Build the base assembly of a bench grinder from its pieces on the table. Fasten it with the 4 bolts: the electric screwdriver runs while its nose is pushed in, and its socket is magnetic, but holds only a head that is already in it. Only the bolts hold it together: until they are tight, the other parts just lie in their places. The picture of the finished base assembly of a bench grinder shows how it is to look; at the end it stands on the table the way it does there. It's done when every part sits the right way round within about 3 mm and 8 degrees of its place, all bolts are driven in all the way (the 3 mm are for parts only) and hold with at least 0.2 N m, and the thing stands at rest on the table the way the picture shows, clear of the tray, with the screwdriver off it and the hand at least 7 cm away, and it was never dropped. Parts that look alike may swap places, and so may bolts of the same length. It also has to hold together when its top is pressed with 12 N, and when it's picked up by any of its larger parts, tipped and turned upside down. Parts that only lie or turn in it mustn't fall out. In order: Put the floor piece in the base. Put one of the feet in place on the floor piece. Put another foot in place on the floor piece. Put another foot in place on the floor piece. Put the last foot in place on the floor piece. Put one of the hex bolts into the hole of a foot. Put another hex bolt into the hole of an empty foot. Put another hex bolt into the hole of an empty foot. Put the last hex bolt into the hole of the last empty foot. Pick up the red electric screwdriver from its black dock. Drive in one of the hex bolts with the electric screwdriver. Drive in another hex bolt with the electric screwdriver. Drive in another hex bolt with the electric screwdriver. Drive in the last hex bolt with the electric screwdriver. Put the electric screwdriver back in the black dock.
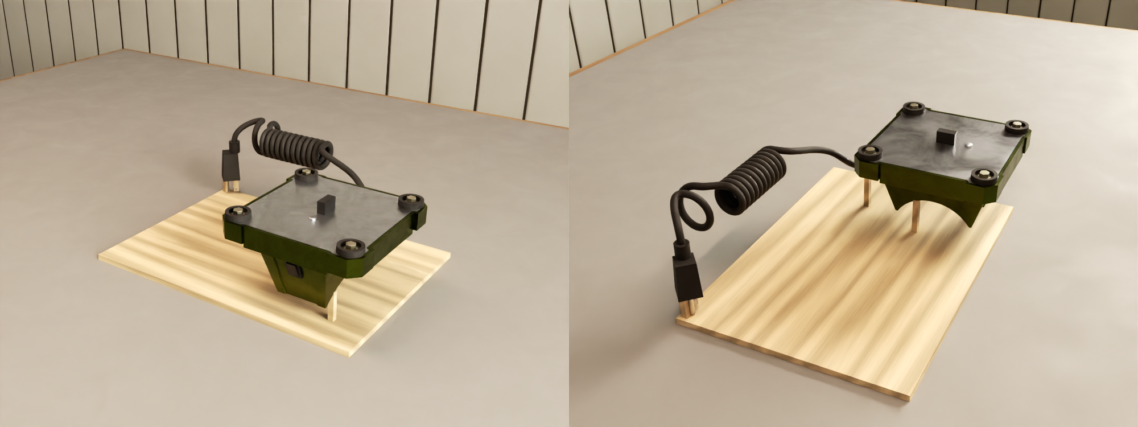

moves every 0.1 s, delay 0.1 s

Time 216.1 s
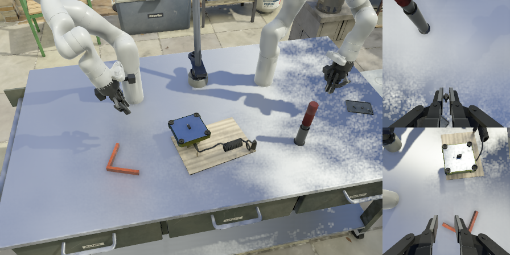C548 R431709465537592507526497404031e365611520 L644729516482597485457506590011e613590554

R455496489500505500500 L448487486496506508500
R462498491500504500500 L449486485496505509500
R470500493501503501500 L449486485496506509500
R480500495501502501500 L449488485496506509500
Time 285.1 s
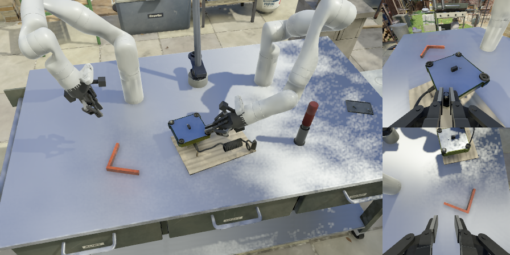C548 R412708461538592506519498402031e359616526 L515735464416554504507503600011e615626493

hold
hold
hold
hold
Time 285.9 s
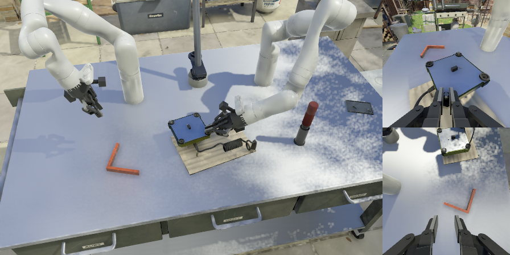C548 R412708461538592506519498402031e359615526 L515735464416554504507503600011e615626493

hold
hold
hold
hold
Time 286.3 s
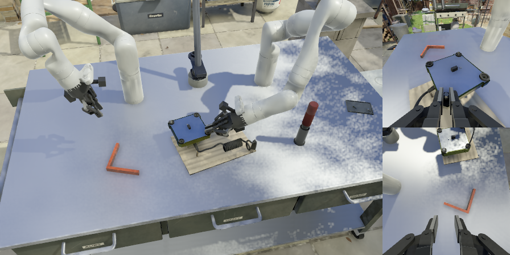C548 R412708461538592506519498402031e359615526 L515735464416554504507503600011e615626493

hold
hold
hold
hold
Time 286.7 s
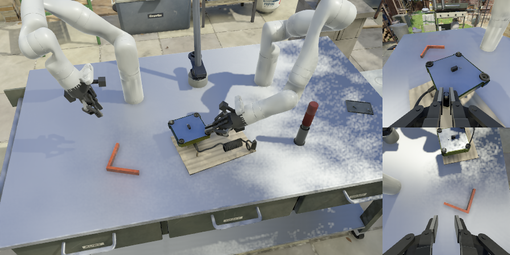C548 R412708461538592506519498402031e359615526 L515735464416554504507503600011e615626493

hold
hold
hold
hold
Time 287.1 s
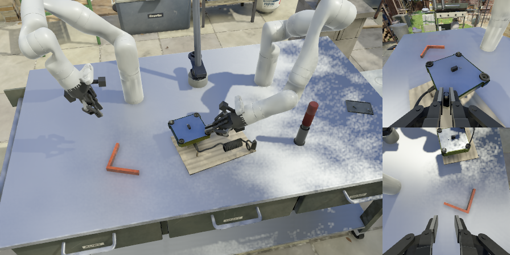C548 R412708461538592506519498402031e359615526 L515735464416554504507503600011e615626493

L500501500
L500501501
L500502500
hold
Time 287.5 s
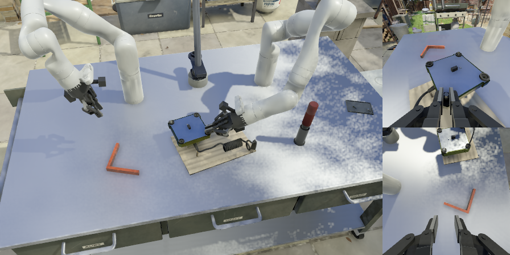C548 R412708461538592506519498402031e359615526 L515735464416554504507503600011e615626493

hold
L499501501
hold
L499501500
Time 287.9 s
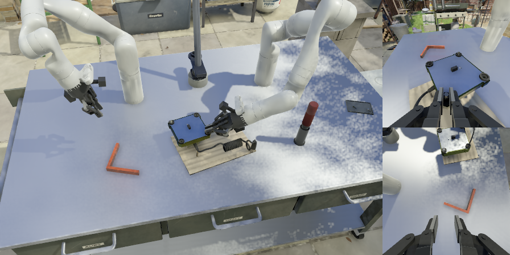C548 R412708461538592506519498402031e359615526 L515735464416554504507503600011e615626493

hold
hold
L500501500
hold
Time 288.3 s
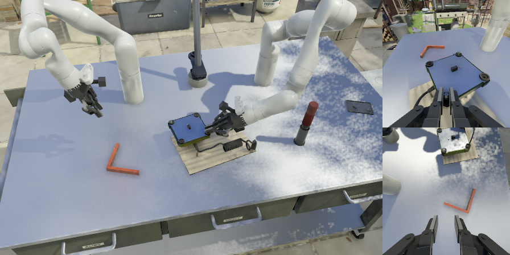C548 R412708461538592506519498402031e359615526 L515735464416554504507503600011e615626493

L501500500
hold
hold
hold
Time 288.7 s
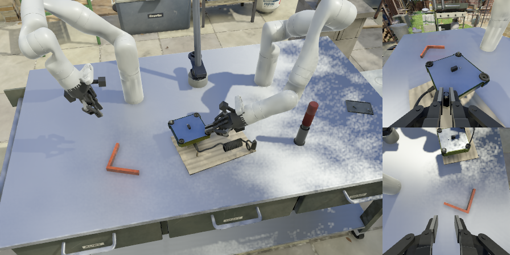C548 R412708461538592506519498402031e359615526 L515735464416554504507503600011e615626493

hold
Le529515498
hold
hold
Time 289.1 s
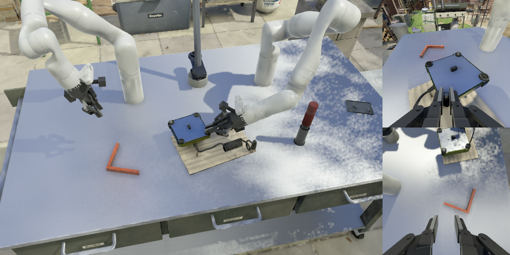C548 R412708461538592506519498402031e359615526 L515735464416554504507503600011e622630492

hold
hold
hold
hold
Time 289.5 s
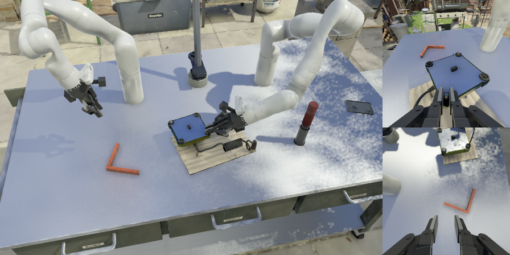C548 R412708461538592506519498402031e359615526 L515735464416554504507503600011e623630492

hold
hold
hold
hold
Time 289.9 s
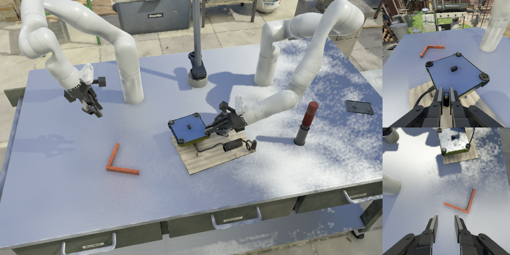C548 R412708461538592506519498402031e359615526 L515735464416554504507503600011e623630492

hold
hold
hold
hold
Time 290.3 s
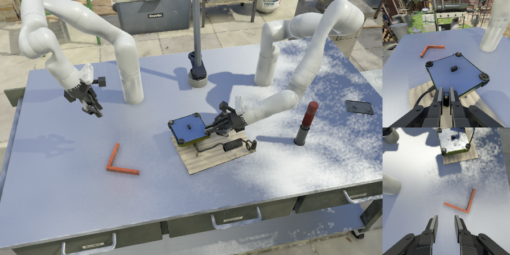C548 R412708461538592506519498402031e359615526 L515735464416554504507503600011e622630492

hold
hold
hold
hold
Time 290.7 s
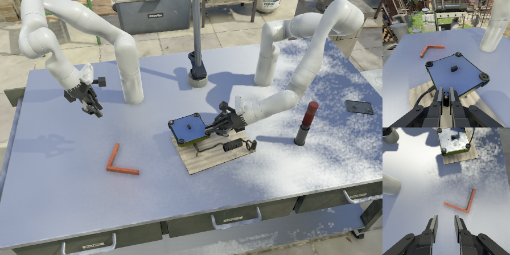C548 R412708461538592506519498402031e359615526 L515735464416554504507503600011e622630492

hold
hold
hold
hold
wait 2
